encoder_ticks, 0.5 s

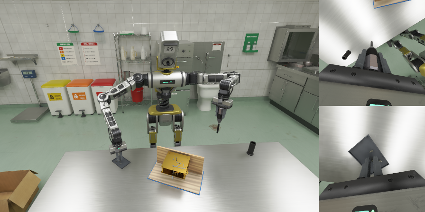R joints 53 62 -85 85 73 -58 7, 416 -376 793, 5 1 -100, 34 -94 0, 10. L joints 105 62 -95 103 99 -97 -8, 430 301 1109, -1 1 -100, -77 -64 0, 33. Torso joints 490. Base. Camera 1336 -185 1650, -89 9 -44, 10 99 0
2646,2751,1076,3018,2875,1390,2133,10,3245,2748,963,3219,3174,948,1951,33,490,0,0,2048

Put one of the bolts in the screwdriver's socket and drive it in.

2630,2733,1081,2995,2863,1400,2217,10,3247,2748,964,3220,3174,947,1952,23,490,0,0,2048
